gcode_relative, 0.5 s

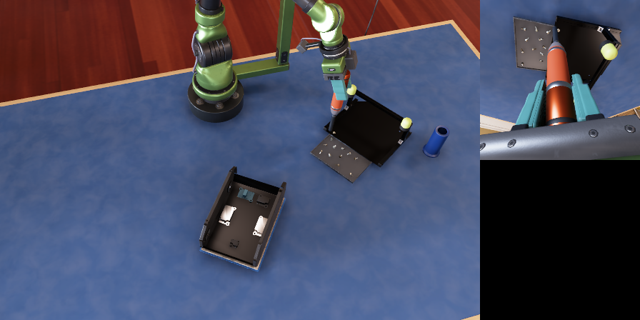R 214 298 192, 21 27 -94, -82 58 -1, 35. Camera 962 -178 1086, -55 15 -82, 26 97 0

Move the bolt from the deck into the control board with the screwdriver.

G91 G1 X2.5 Y10.8 Z-11.7 A0.0 B0.0 C0.0 S0.2
